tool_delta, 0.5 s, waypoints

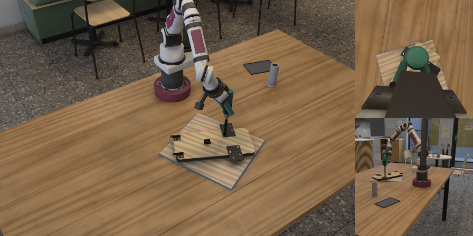R 184 885 1073, 41 87 29, 58 0 -81, 30. Camera 1045, 0 65 76, 100 0 0

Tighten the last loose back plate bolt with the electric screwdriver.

R499500502500500500471
